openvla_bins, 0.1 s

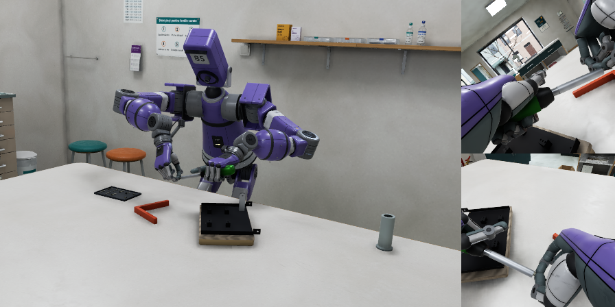R -176 92 1589, 51 83 22, -33 43 -84, 0, tips 17 41 106, 19 54 108, 7 45 63, -10 43 56. L -70 118 1518, -28 95 -13, 54 27 80, 0, tips 62 -97 79, 21 -32 74, 5 -28 62, -11 -25 59. Base. Camera 1324, 4 -97 -23

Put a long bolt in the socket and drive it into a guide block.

128 128 128 128 128 128 0 128 128 128 128 128 128 128 128 128 128 128 128 128 128 128 128 128 128 0 128 128 128 127 128 127 128 128 128 128 128 127 128 128 128
